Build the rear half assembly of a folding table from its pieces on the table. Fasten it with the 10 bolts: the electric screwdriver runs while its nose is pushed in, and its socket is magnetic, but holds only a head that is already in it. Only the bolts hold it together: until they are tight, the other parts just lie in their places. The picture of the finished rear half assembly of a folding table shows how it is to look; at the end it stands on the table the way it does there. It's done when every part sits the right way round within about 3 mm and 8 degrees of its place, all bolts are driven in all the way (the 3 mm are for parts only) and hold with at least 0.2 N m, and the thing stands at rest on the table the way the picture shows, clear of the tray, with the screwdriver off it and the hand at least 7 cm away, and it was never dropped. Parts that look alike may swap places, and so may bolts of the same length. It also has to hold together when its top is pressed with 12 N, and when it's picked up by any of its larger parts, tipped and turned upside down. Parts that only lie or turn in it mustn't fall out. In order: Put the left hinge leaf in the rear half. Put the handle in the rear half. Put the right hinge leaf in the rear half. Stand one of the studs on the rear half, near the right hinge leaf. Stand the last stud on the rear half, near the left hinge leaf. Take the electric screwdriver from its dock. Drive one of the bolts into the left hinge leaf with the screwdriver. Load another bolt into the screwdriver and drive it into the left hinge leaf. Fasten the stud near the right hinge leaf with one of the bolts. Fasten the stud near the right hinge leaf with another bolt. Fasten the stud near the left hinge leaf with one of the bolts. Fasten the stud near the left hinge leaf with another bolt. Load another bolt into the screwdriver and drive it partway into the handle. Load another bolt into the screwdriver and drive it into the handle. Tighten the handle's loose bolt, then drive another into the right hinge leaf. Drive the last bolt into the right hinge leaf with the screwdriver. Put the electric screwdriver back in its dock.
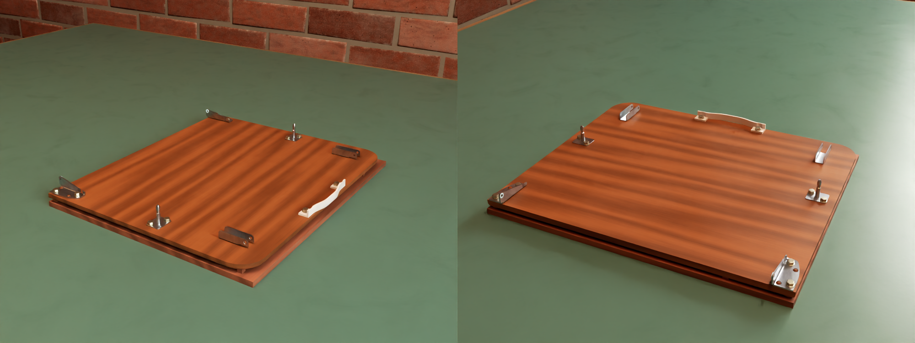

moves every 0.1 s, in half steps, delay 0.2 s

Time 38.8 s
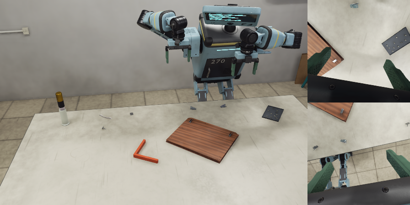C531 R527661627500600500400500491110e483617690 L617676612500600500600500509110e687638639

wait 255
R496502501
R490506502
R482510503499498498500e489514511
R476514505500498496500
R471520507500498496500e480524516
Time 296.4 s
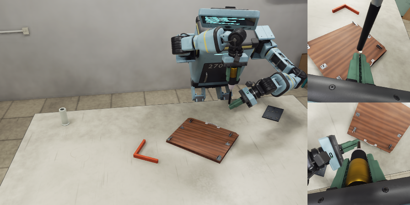C531 R590662568500600499400500495035e528630610 L590702569415553494493500600002e695688621

L500490496
L501494497
L500496500
L501494502
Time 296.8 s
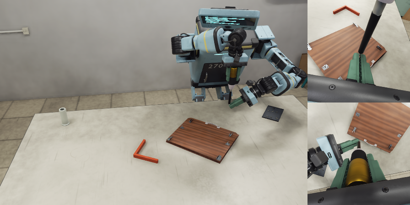C531 R590662568500600499400500495035e528630610 L590700568415553494493500600002e695687620

hold
L500500500
hold
hold
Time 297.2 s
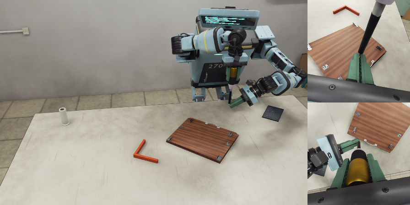C531 R590662568500600499400500495035e529630610 L590700568415553494493500600002e695687620

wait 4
L502498499
L503498501
R500498500500484500500
R500498500500452500500
R502500499500426500500 L500498500
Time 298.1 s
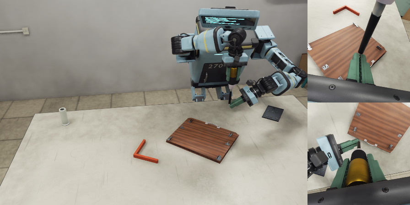C531 R590662568501600500401501490035e528630610 L591700568415553494493500600002e695687620

R500500500498412501500e501494502
R500500500498408501500e500488504
R500498500500408500500 L501496502499500503500
R502500499501418502500
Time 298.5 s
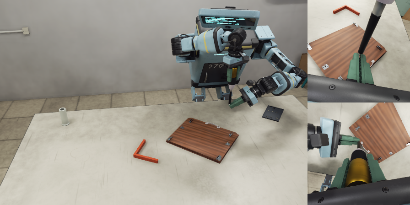C531 R590662568501600500425501434035e528630610 L591700568415553494492500600001e695687620

R502500499498436501500e501504497
R501500502498464501500
R499498503498500501500
R500500500498518501500
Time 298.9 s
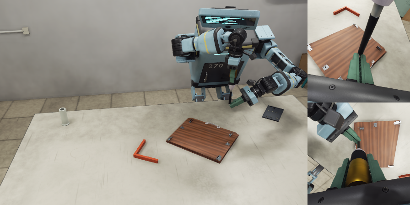C531 R590662568501600500464501407035e529631609 L591700568415552493492500600001e695687621

hold
R500498500 L500500500
hold
hold
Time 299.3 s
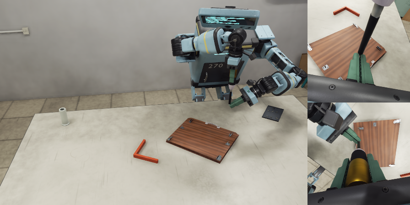C531 R590662568501600500456500410035e529631609 L591700568415552493492500600002e695687621

hold
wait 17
L500500500500500500514
L500500500500500500509
hold
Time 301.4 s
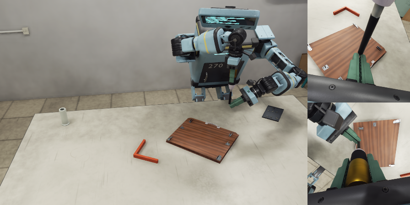C531 R590662568501600500456500410035e529631609 L591700568415552493492500600009e695687621

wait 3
R499496498 L507498502
R498494490 L523494504499500498500
R498504479 L545492511500500494500
R497536465 L569500525499500485500
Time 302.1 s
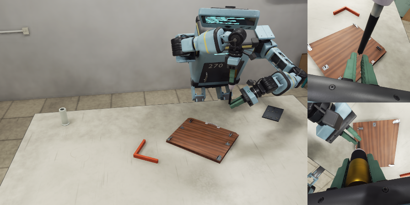C531 R590662567501600499456500410035e529631609 L593699569415552493492500600011e697687621

R495564455 L588514539500502477500
R491578448e508536486 L595528551500502466500
R492580445 L593536559498502460500
R493580443 L592540561497504458500
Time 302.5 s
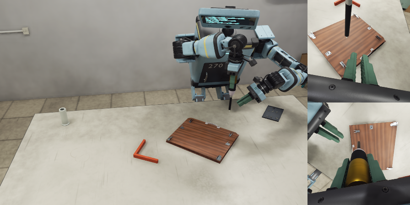C531 R589671559501600500456500410035e531637606 L608701575423563493493502600011e711682627

R496578444 L592538561499504458500
R494578451 L591538564501504457500
R495570465 L589538564501504457500
R498550484e509520496 L589536564501504457500
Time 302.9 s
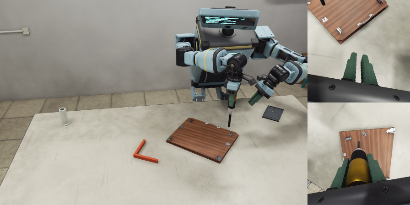C531 R587692546501600500456500410035e536647603 L630710590449586493497506600011e723676635

R502530495 L590532566501504457500
L590532568501506457500
L592538572502506456500
L589530571502504454500
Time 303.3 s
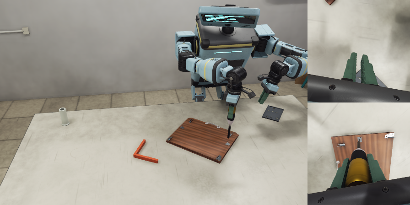C531 R587700544501600499456500410035e537651603 L650718604478597494502506600011e730671643

L589530571504504454500
L590532566504504455500
L584538562503504458503
L571546556503504463500
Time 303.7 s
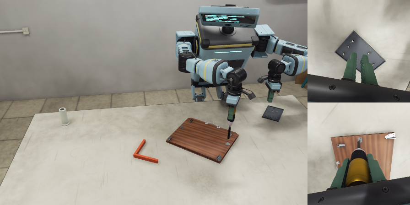C531 R587700544501600499456500410035e537651603 L667724617506600496506504600011e736670649

L551550545504504471497e507518506
Re500500500 L526546524502502484500
L507534508e498516494
Re501492502 L498518501
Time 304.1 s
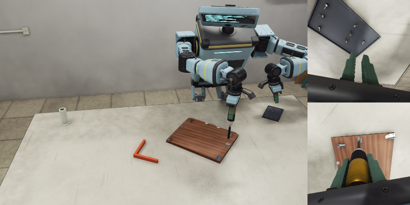C531 R587700544501600500456500410035e537652603 L681735628531595497509500600010e737673652

R499506503 Le499508498
Re501488502
Le500508500
Re501490502
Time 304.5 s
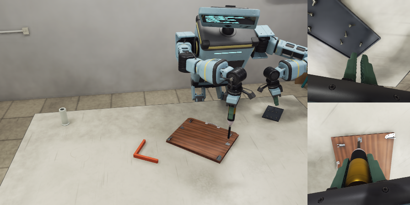C531 R587700544501600499456500410035e537652603 L681738629531595498509500600010e737674652

Le502508499
Re501492502
Le502508499
Re501490502
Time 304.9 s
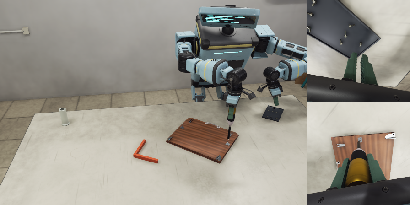C531 R587700544501600499456500410035e537652603 L681738629531595498509499600010e737674652

Le501508497
Re501488502
Le502508499
Re501490502
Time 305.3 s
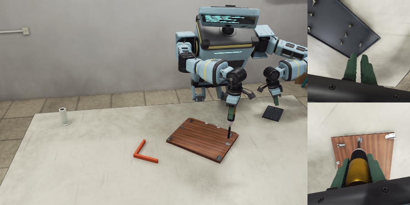C531 R587700544501600499456500410035e537652603 L681738629531595498509500600010e737674652

Le500506500
Re501490502
Le501508497
Re501492502
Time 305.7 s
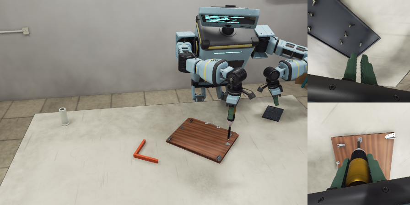C531 R587701544500600500456500410035e537652603 L681738629531595498509499600010e737674652

Le500506500
Re501490502
Le502508499
Re501490502
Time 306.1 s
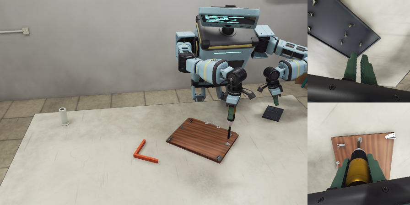C531 R587700544501600499456500410035e537652603 L681738629531595498509500600010e737674652

Le500506500
Re501490502
Le501508497
Re501492502
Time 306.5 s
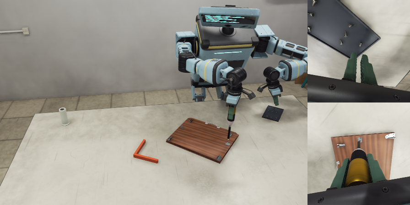C531 R587701544500600500456500410035e537652603 L681738629531595498509499600010e737674652

Le500508500
Re501488502
Le502508499
Re501490502
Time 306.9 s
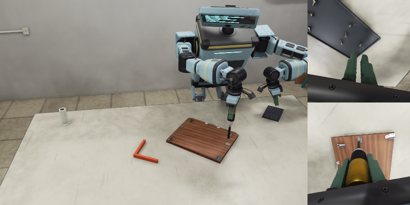C531 R587701544500600500456500410035e537652603 L681738629531595498509499600010e737675652

R499504503
hold
hold
hold
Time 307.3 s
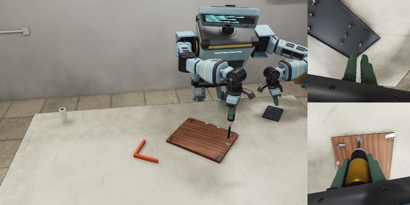C531 R587700544501600499456500410035e537651603 L681738629531595498509500600010e737673652

hold
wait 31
R498500501 L500502500
R493508505 L500510500
R492516507 L499518498500500500503
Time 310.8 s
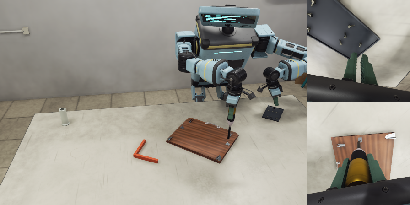C531 R587700544501600499456500410035e537651603 L681738628531595497509500600010e737673652

R495520504 L501518497500500500503
R499518503 L502516499500500500503
L503516501500500500496
L501514502
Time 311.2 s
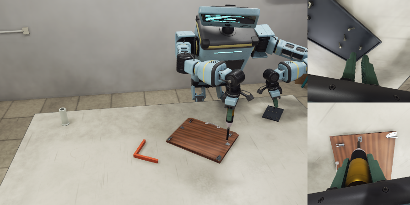C531 R586704545501600499456500410035e535653603 L681741628531595497509500600014e736675652

L500510500
L500508500
L500508500
hold
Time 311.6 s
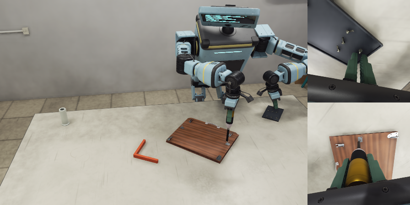C531 R586704545501600499456500410035e535653603 L681744628531595498509500600008e736676652

R500498500 L500502500
L500502500500498500493
hold
hold
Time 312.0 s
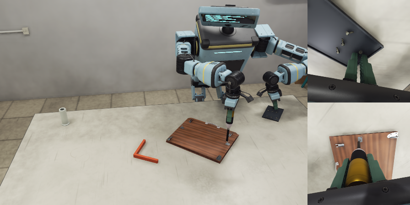C531 R586704545501600499456500410035e535653603 L681745628531595498509500600007e736677652

hold
hold
hold
hold
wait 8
